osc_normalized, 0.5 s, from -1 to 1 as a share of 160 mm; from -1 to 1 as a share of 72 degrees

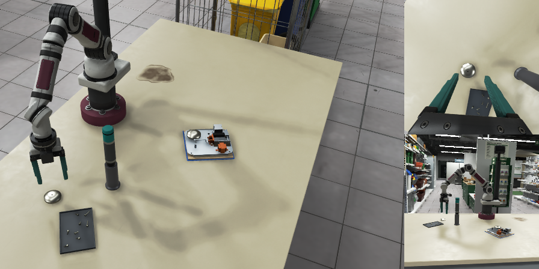R 89 -430 840, 0 1 -100, 77 64 1, 63. Camera 786 -1160 1820, -24 73 -64, 93 36 7

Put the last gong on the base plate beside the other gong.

[-0.013, -0.044, -0.299, 0.000, 0.000, 0.000, -0.57]
